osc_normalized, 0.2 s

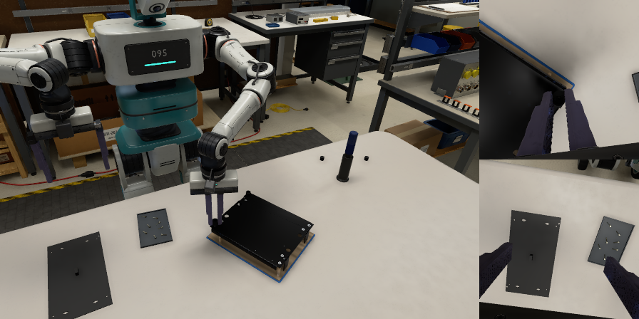R 379 -302 261, 0 -1 -100, 0 100 -1, 128. L 531 19 82, 0 0 -100, -34 -94 0, 16. Base. Camera 1187 -244 782, -73 38 -57, 45 89 2

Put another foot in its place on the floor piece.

[0.000, 0.000, 0.000, 0.000, 0.000, 0.000, -1.00, 0.000, -0.002, -0.014, 0.000, 0.000, 0.000, 1.00, 0.000, 0.000, 0.000]
